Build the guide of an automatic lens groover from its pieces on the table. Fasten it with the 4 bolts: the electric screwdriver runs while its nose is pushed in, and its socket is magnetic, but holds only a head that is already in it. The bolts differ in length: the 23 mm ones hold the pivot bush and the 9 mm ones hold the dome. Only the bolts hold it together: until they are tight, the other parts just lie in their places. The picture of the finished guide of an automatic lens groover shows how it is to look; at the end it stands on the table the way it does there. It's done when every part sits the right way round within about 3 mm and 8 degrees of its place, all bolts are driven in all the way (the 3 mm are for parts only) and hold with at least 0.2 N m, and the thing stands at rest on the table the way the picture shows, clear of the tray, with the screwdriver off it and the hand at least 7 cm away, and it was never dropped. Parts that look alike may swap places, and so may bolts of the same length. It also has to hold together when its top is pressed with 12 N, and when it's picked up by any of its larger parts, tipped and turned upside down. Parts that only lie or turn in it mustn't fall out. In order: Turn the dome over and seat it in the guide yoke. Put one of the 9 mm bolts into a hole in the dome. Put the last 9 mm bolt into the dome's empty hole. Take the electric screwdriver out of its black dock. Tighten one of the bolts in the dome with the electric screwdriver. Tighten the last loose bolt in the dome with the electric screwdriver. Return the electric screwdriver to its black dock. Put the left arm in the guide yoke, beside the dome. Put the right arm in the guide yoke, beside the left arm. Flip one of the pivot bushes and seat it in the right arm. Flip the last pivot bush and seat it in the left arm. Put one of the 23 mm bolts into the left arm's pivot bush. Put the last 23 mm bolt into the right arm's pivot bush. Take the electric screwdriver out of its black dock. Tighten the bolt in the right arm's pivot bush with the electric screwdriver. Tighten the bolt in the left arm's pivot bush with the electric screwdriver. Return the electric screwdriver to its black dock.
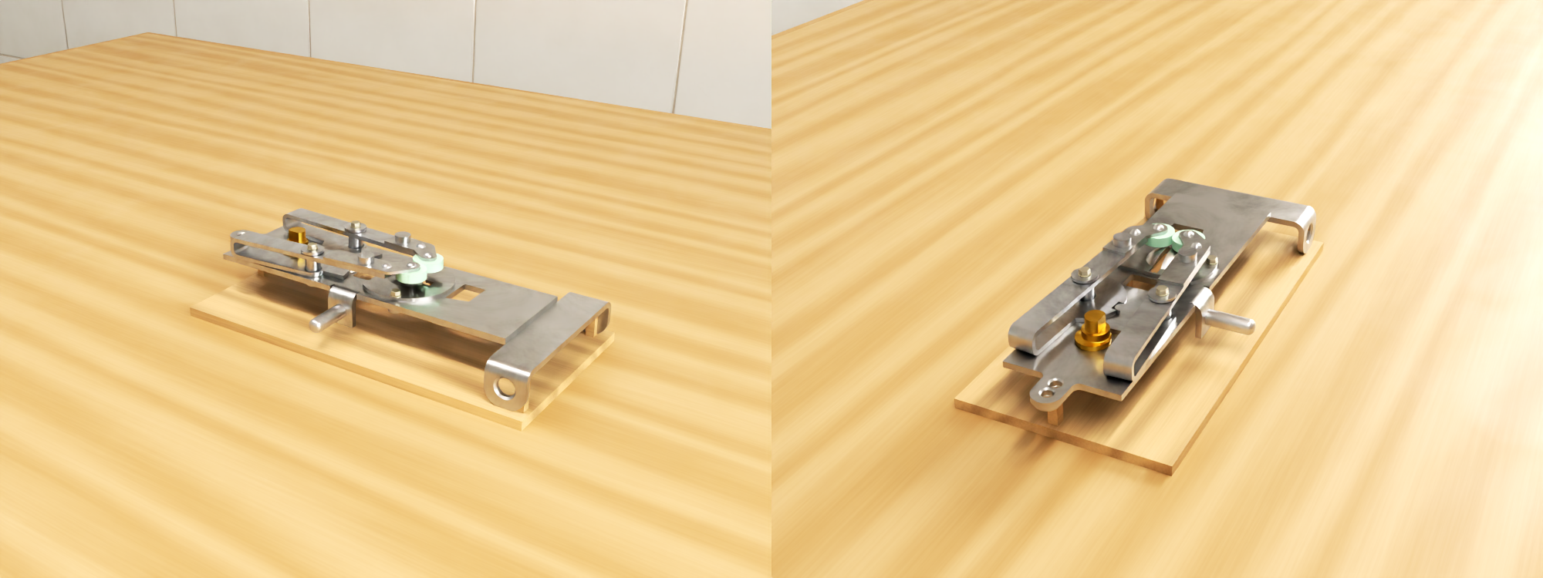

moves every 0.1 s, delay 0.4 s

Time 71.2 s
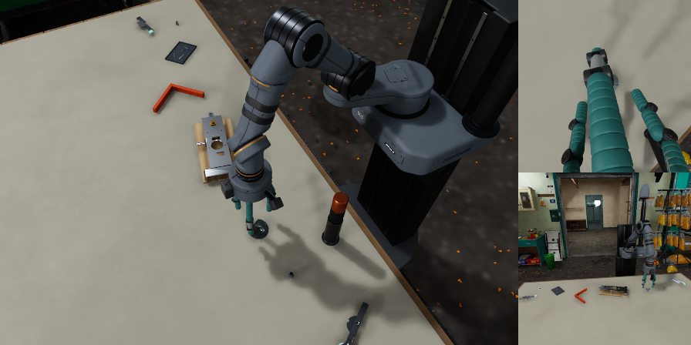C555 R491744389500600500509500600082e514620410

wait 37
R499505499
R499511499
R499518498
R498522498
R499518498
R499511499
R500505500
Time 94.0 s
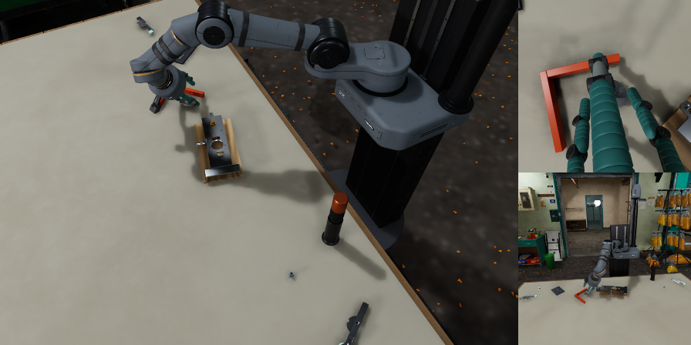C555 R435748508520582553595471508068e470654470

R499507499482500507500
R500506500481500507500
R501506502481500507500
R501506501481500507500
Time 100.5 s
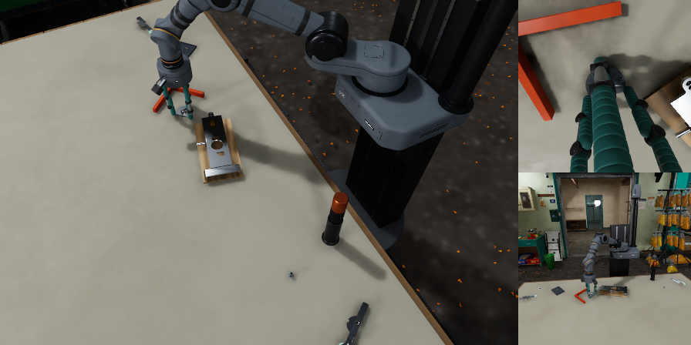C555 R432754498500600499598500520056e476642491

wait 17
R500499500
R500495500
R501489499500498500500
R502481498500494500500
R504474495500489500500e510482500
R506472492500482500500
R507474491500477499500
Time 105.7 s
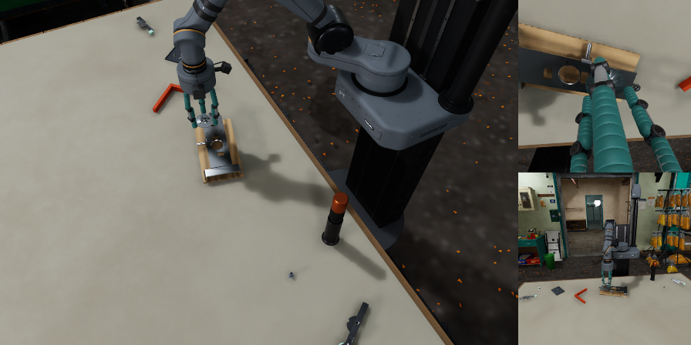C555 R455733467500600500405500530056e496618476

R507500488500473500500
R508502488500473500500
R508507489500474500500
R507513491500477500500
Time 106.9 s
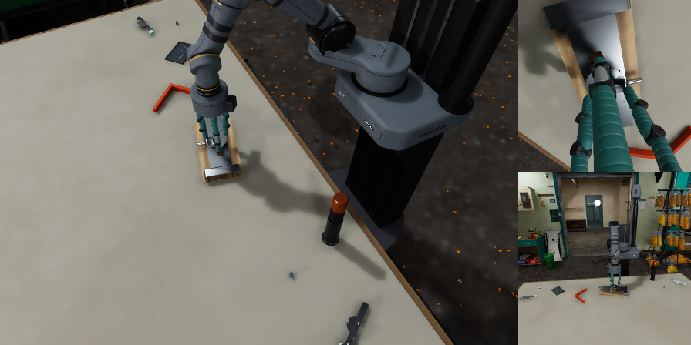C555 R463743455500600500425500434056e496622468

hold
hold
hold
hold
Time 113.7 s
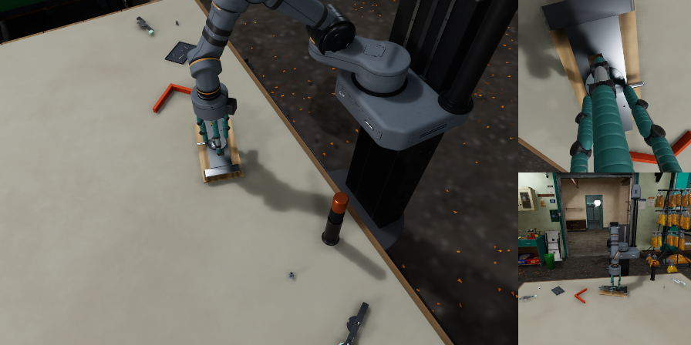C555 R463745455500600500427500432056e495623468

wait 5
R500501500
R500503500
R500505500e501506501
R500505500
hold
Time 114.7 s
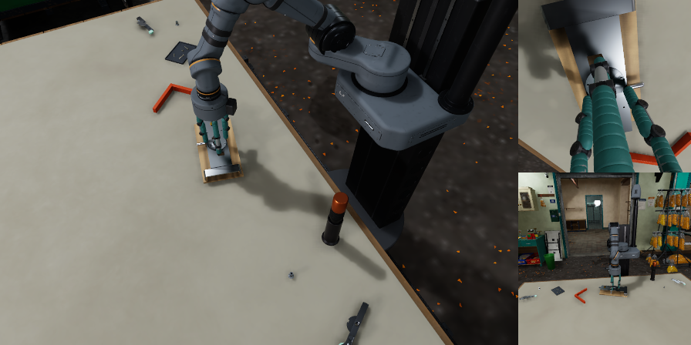C555 R463745455500600500427500431056e495623468

R500500500
hold
hold
hold
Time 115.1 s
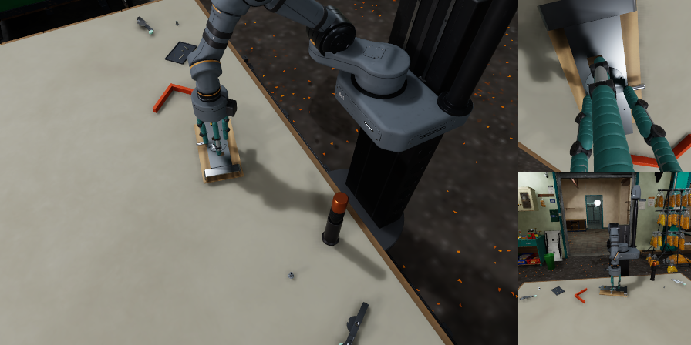C555 R463746455500600500427500431056e495625468

hold
R500500500500500500514
R500500500500500500508
hold
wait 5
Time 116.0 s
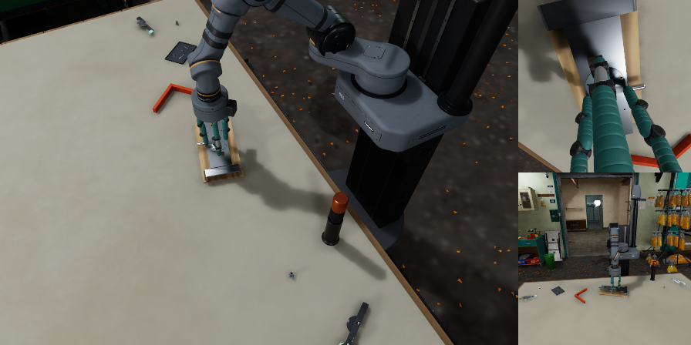C555 R463746455500600500427500431056e495625468

hold
R500497500
R500493500
R500486500
R500482500
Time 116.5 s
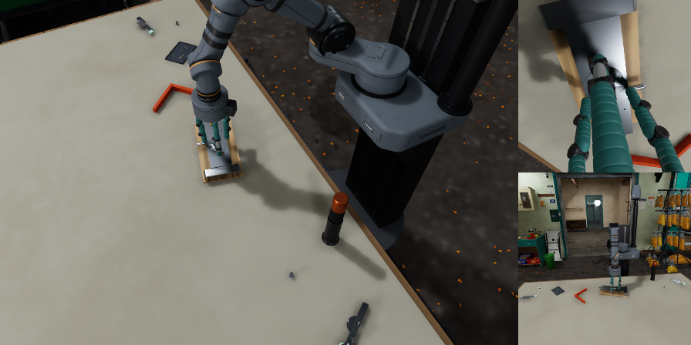C555 R463746455500600500427500431064e495625468

R500482500
R500485500
R499492500
hold
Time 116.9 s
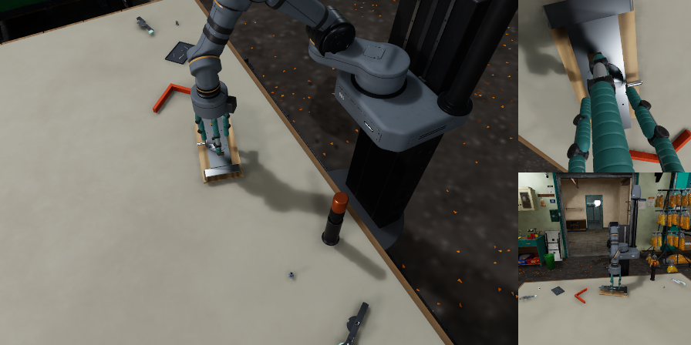C555 R463742455500600500427500431064e496623469

R500500500
hold
hold
hold
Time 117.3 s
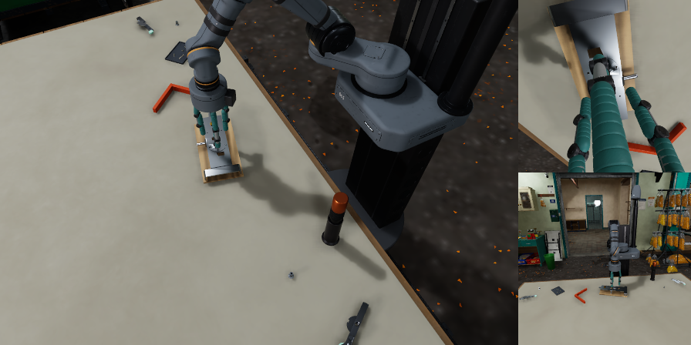C555 R463737455500600500427500431064e500619470

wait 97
B500495500
B500485500
B500471500
R499501502 B500458500
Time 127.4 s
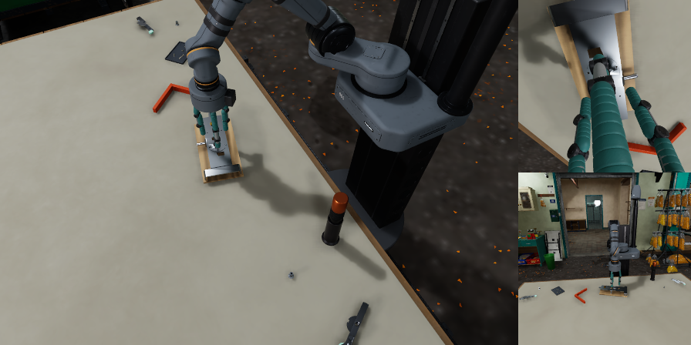C555 R463737455500600500427500431064e499619470

B500449500
B500442500
B500439501
B500439501
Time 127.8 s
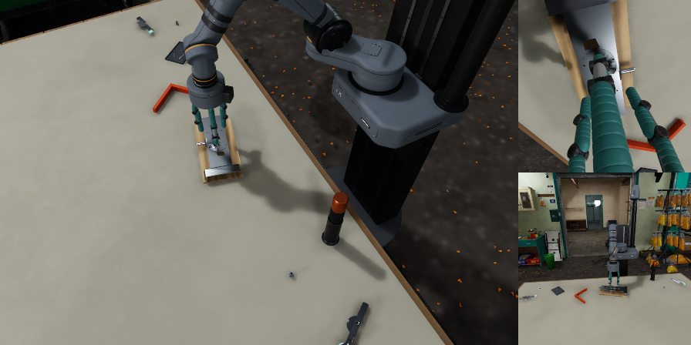C555 R460737460500600501427500431064e497619475

B500443500
B500449500
B500458500
B500470500
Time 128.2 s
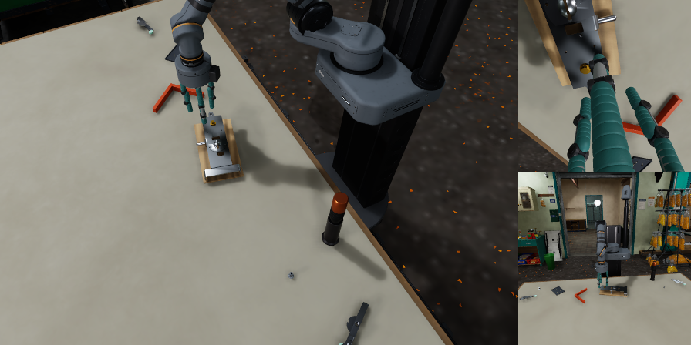C555 R449737482500600500427500431064e486619497

B500484500
hold
hold
hold
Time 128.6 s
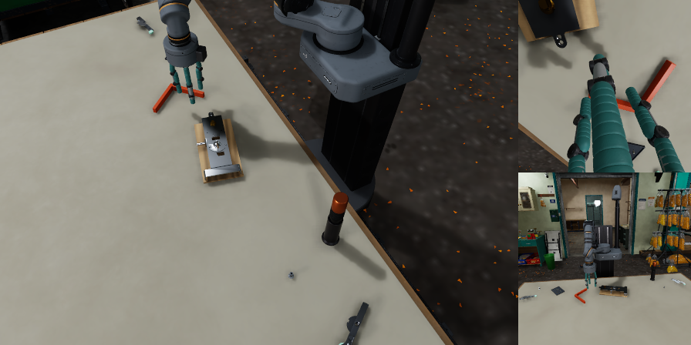C555 R439737503500600500427500431064e476619518

hold
hold
hold
hold
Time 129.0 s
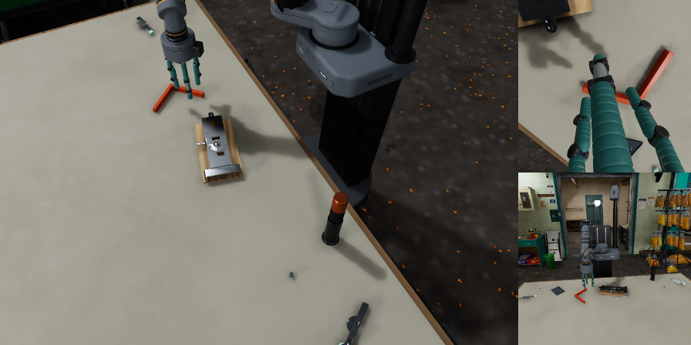C555 R438737506500600500427500431064e474619521

hold
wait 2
R500500500500500500503
R499501504500503500503
R499501510500507500495
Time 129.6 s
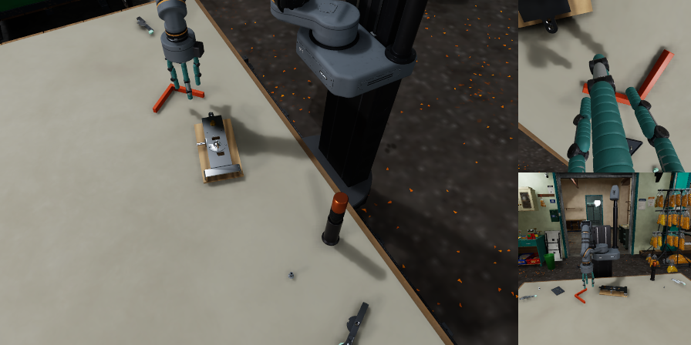C555 R438737506500600500427500431064e474619521

R497502521499514500500
R495503530499520499489
R494504536499524499500
R494504538500525499497
R494504539500526499500
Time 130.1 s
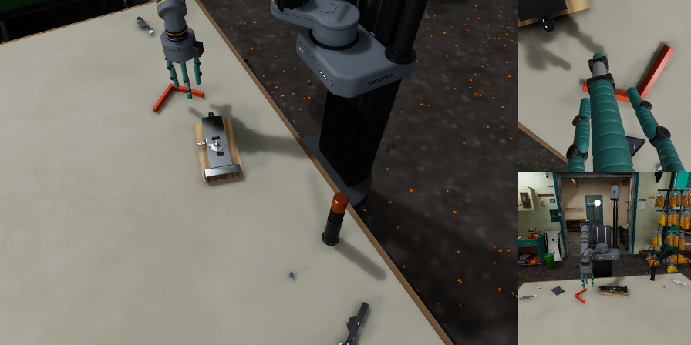C555 R437737508500600500424500435067e474619522

R493504538500526499497
R493504538500526499500
R494504538500526499497
R494504539500526500500
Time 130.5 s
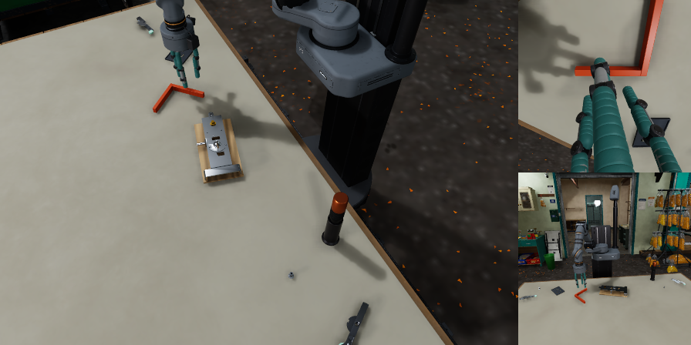C555 R435739521501600499408501460054e472620532

R494505539500526499500
R493505539500526499497
R493505539500526499494
R494504539501526499500
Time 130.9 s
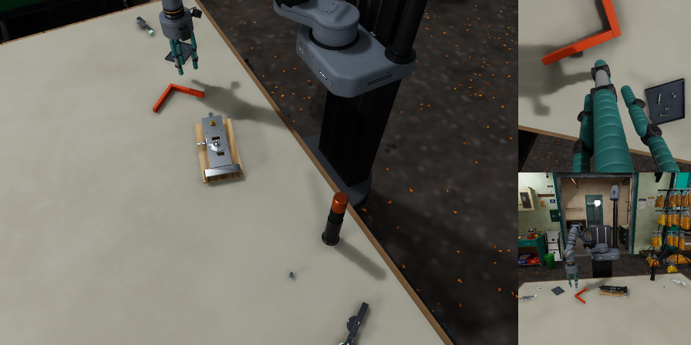C555 R432741540503600497400503504046e469623542

R494504538501526498497
R494504536500525498500
R494504534500523499500
R495503527501518499500
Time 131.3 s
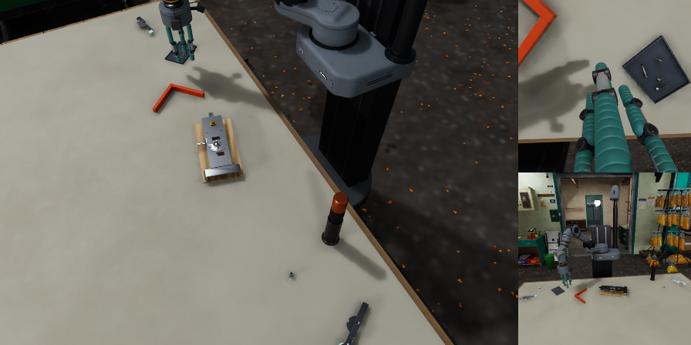C555 R429743557503600495410505542040e467627554

R497502518501512500500
R498501509501506500500
R499500503501502500503
hold
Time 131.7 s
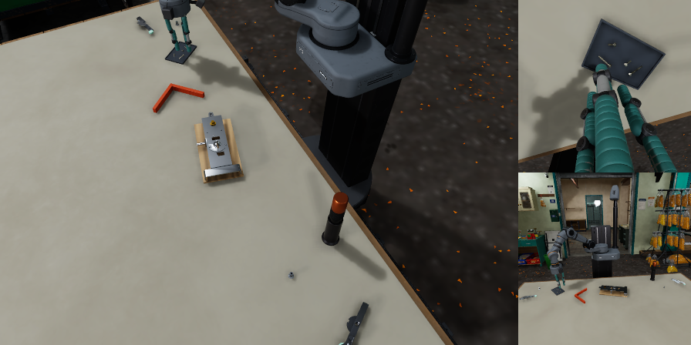C555 R426744571504600494429507570037e466632563

hold
R500500500500500500496
hold
hold
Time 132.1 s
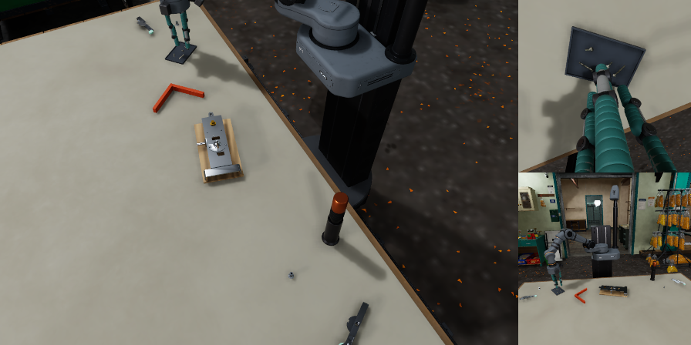C555 R425745578505600494441507581037e465634566

hold
hold
hold
hold
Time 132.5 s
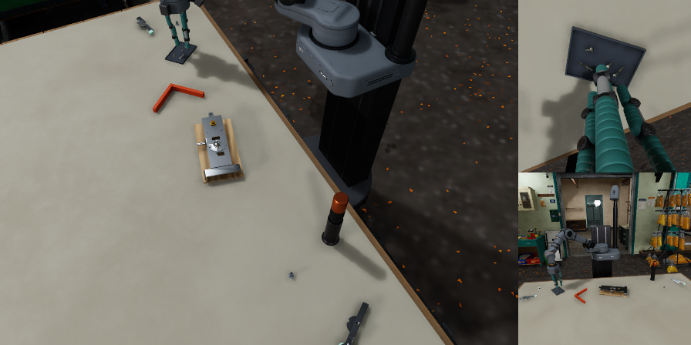C555 R425745578505600494441507581036e465634566

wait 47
R503503502502500500500
R506508504503500499500
R507511504504500498500
R507513504504500498500
R505511503
R502508501
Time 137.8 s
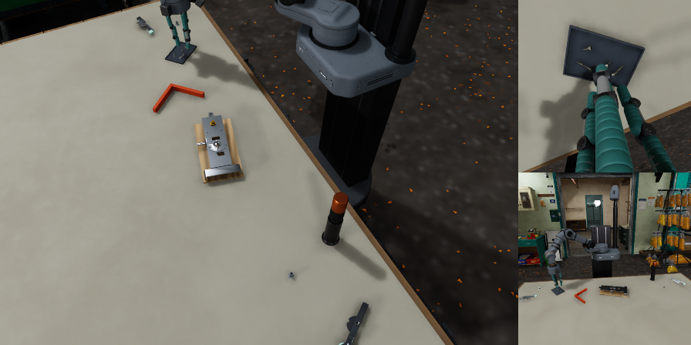C555 R426746578505600495441506581036e465634566

hold
R500501500
hold
hold
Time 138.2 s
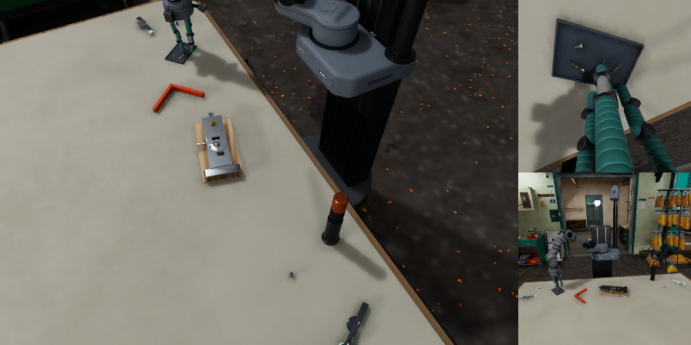C555 R429751580507600500441504581036e464636565

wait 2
R500502500
R500503500
R500503500
R500500500
hold
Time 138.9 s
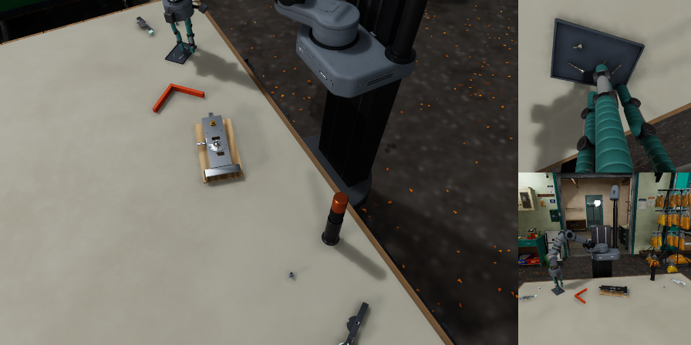C555 R429752580507600500441504581036e463636566

hold
hold
hold
hold
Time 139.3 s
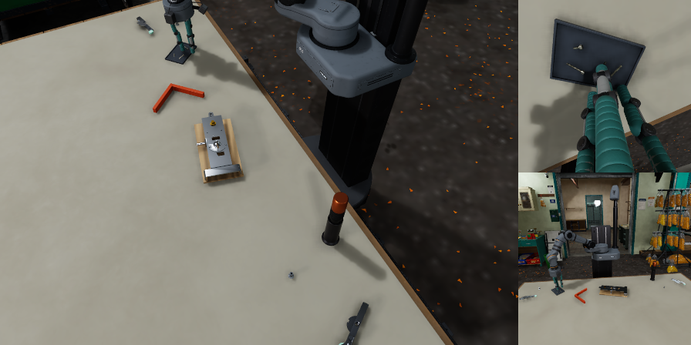C555 R429752580507600500441504581036e463637566

hold
R498501501
R496501503
R495502504
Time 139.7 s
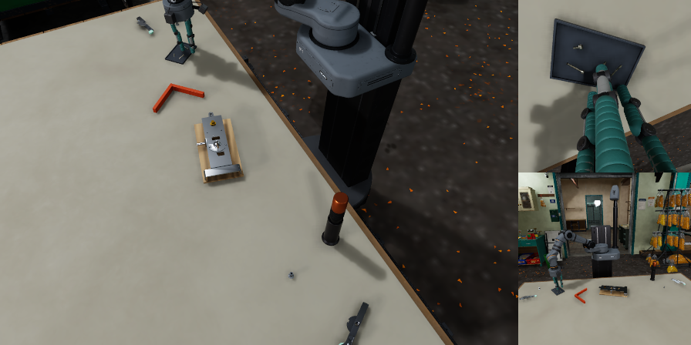C555 R429752580507600500441504581036e463637566

R494502504
R495502504
R495501504
R495501504
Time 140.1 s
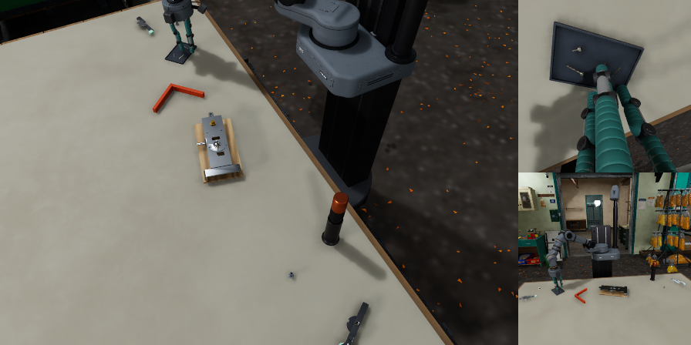C555 R428752581507600500441504581035e463637566

R494502504
R495502503
R497501503
hold
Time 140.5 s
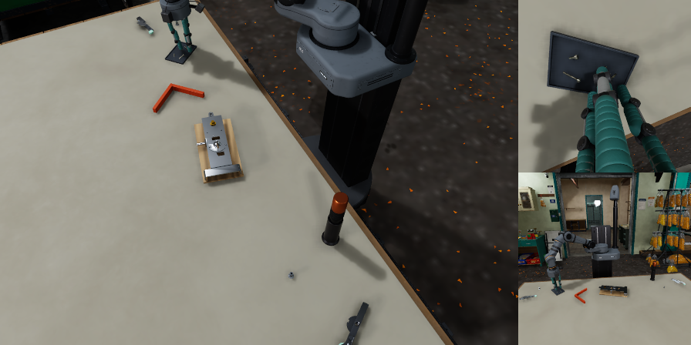C555 R425752582507600500441504581035e462639567

R499501501
hold
hold
R500500500
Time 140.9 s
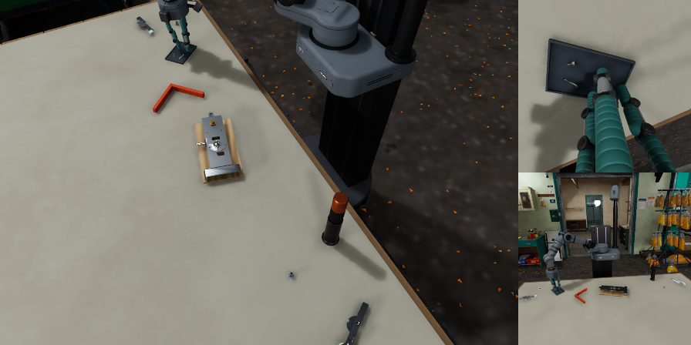C555 R424753583507600500441504581035e461641567

R500498500
R500496500
R496491498500502502500
R492486496500504504500
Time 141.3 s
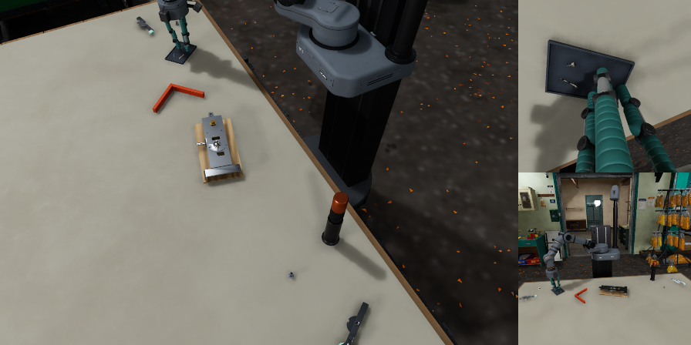C555 R424753583507600500441504581035e461641567

R491485496500505504500
R492488496500504503500
R495493498500503502500
R498498499
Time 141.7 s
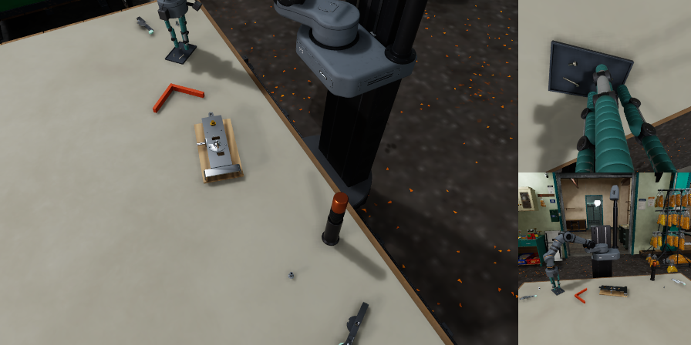C555 R423751583506600500442503582036e462640567

hold
hold
hold
hold
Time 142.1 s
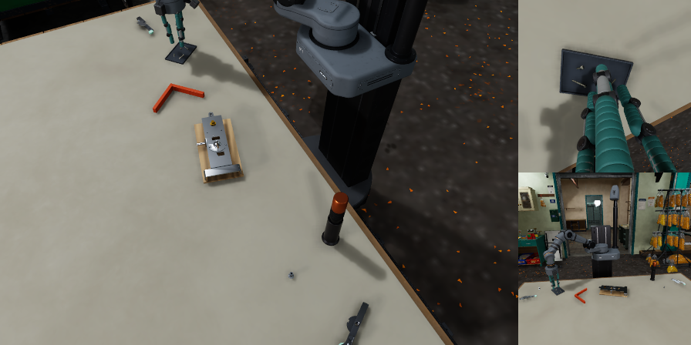C555 R420746582501600500447500585036e463636565

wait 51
R500500500500500500496
R501501499499499500500
R502504498498499500485
R503507497497498499500
R503509495497498498487
R503511495497498498500
R503511496497498499500
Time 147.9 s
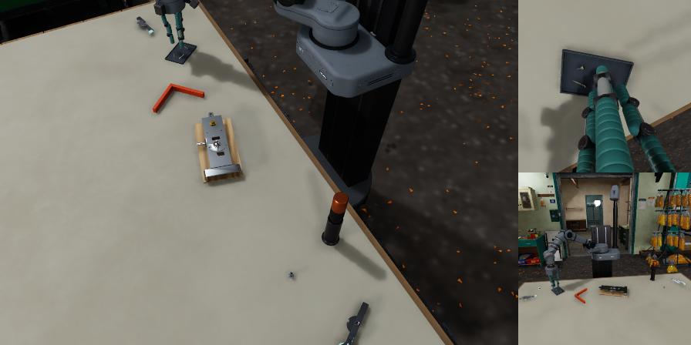C555 R420746581501600500447501585031e463636565

R502510499
R501509501
R500507502
R499504504500500499500
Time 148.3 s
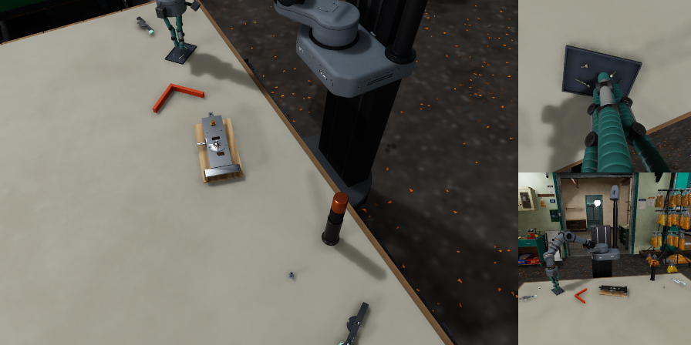C555 R421749579503600495445506583013e462639567

R498501505
R499500503
R500500501
hold
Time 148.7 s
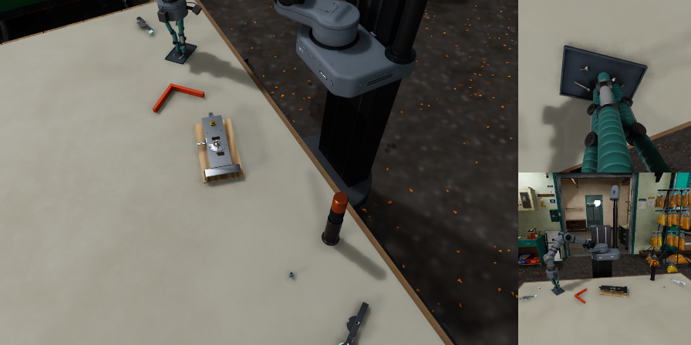C555 R422754580503600494444507582013e461642568

hold
R500500500
hold
hold
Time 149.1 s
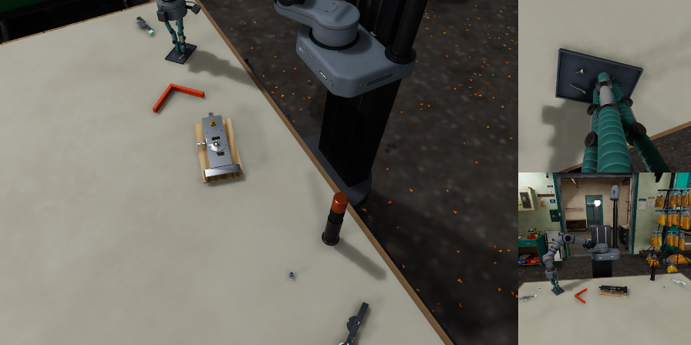C555 R421754581504600494444507582013e461643569

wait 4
R500501500
R500503500
R500505500
R500500500
hold
hold
hold
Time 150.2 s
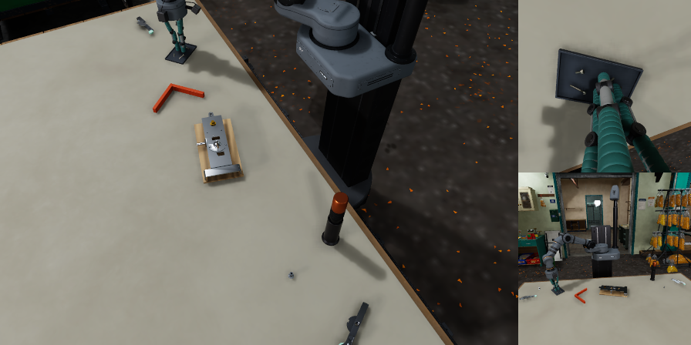C555 R421754581504600494444507582013e461643569

hold
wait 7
R500499500
R500498500
R500496500500500500505
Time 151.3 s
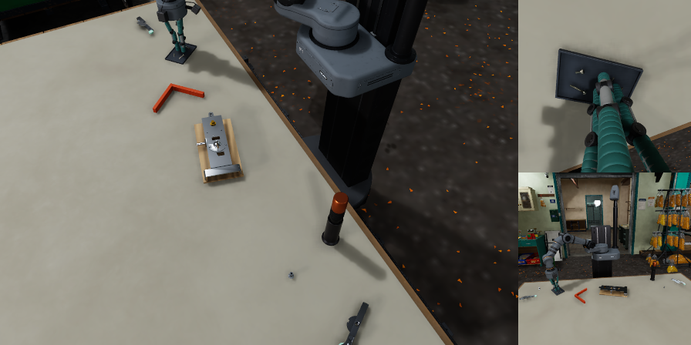C555 R421754581504600494444507582013e461643569

R500494500
R500492499500500500514
R501491499
R501491498500500500517
R501492498
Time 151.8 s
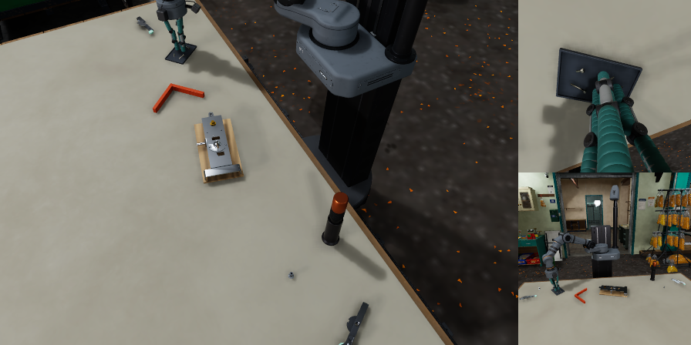C555 R421753581504600494444507582019e461642568

R500492498500500500519
R500492498
R501492497500500500518
R501492498
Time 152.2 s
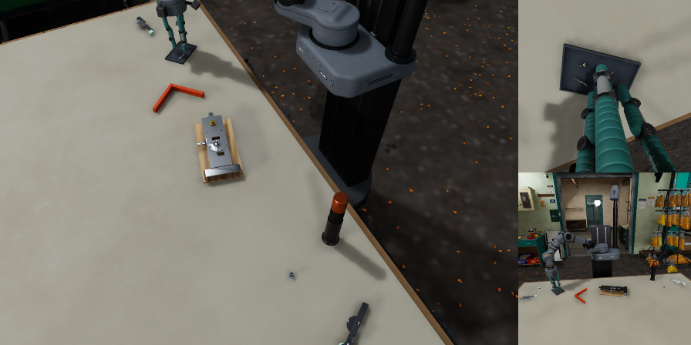C555 R421749580504600494444507583040e462640568

R500493498500500500509
R500495499
R500497500
R500498500
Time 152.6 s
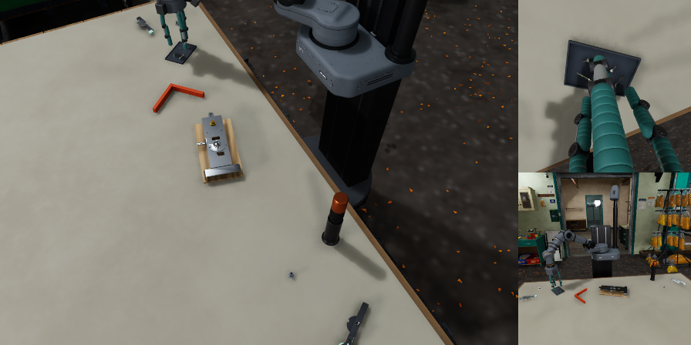C555 R422745579503600494444507583066e463637567

hold
hold
hold
hold
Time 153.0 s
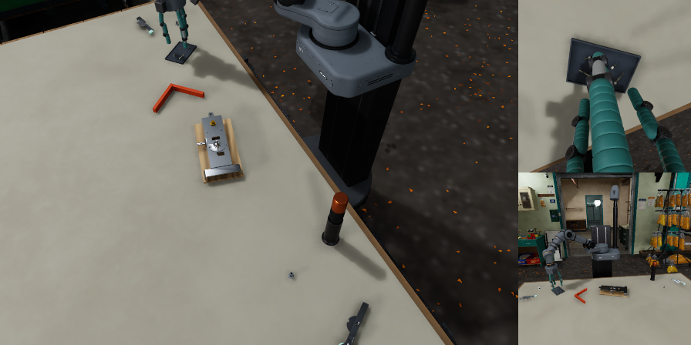C555 R422743579504600494444507582070e464636566

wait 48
R500500500500500500494
R500502501
R500503501500500500483
R500505501
R500506502500499500483
R500507502
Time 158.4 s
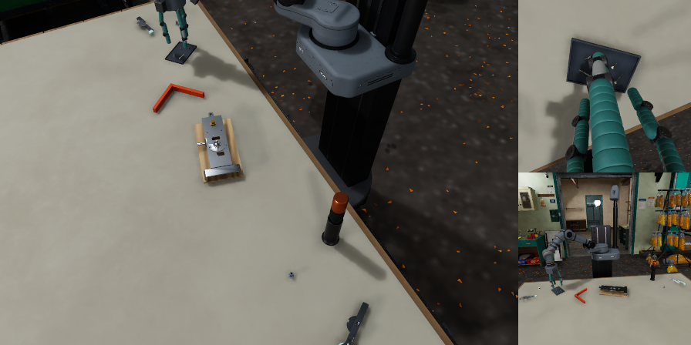C555 R422743579504600494444507583070e464635566

R500508502500500500481
R500508502
R499507502500500500483
R500507502
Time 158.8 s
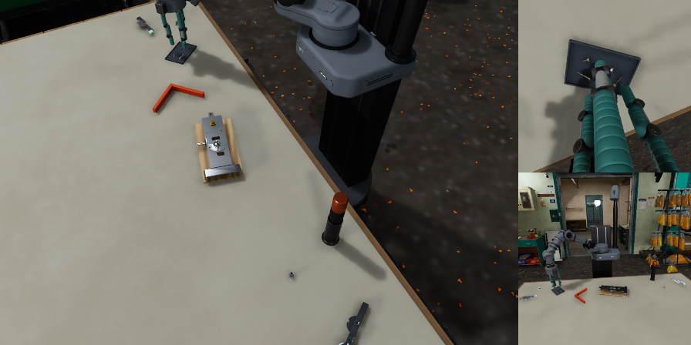C555 R421745580504600494443507582047e463637567

R500508501500499500493
R500509501
R499509500
R499508500
